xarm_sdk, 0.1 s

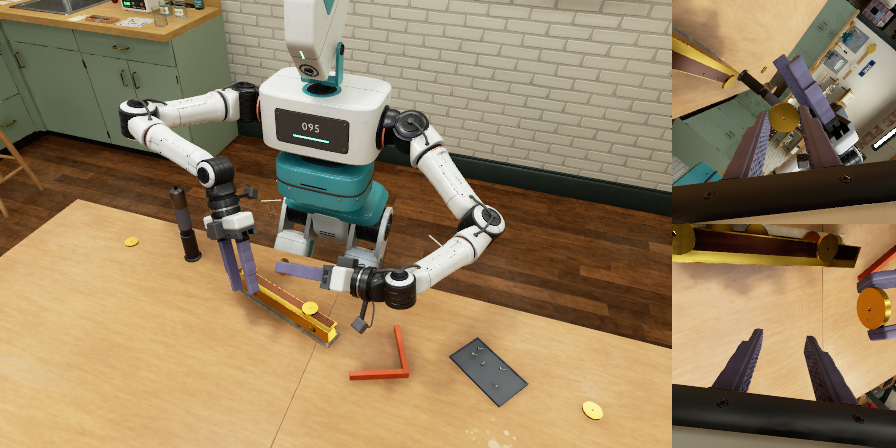R 532 -6 152, 36 36 -86, 27 84 46, 54. L 489 81 200, -9 -97 -21, 71 -21 67, 38. Base. Camera 1102 401 895, -73 -25 -64, -34 94 2
right.set_servo_cartesian([531.5, -5.6, 151.9, 151.9, 11.9, 155.8])
right.set_gripper_position(356)
left.set_servo_cartesian([488.8, 81.3, 200.4, 106.9, 45.2, 6.9])
left.set_gripper_position(250)
base.move(0.0, 0.0, 0.0)

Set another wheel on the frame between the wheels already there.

right.set_servo_cartesian([531.3, -5.5, 152.0, 151.8, 11.9, 155.8])
left.set_servo_cartesian([492.0, 69.0, 201.1, 104.8, 45.3, 5.8])
left.set_gripper_position(2)
